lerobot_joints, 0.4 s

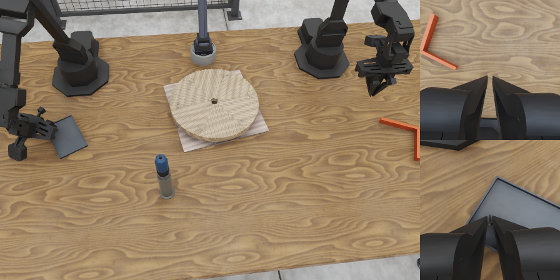R joints -20 17 116 6 78 7, 308 -538 777, -46 27 -85, 50 87 0, 6. L joints 0 -7 103 0 78 0, 400 469 957, 10 0 -100, -1 -100 -1, 6. Camera 1031 -111 1744, -54 8 -84, 11 99 2
{"right_j1.pos": -19.9, "right_j2.pos": 17.4, "right_j3.pos": 116.2, "right_j4.pos": 5.8, "right_j5.pos": 78.2, "right_j6.pos": 7.3, "right_grip.pos": 10, "left_j1.pos": 0.4, "left_j2.pos": -7.0, "left_j3.pos": 103.4, "left_j4.pos": -0.3, "left_j5.pos": 78.1, "left_j6.pos": -0.2, "left_grip.pos": 9}

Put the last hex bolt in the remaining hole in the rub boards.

{"right_j1.pos": -18.8, "right_j2.pos": 16.3, "right_j3.pos": 115.8, "right_j4.pos": 5.2, "right_j5.pos": 79.3, "right_j6.pos": 8.5, "right_grip.pos": 2, "left_j1.pos": 0.4, "left_j2.pos": -7.0, "left_j3.pos": 103.4, "left_j4.pos": -0.3, "left_j5.pos": 78.1, "left_j6.pos": -0.2, "left_grip.pos": 10}
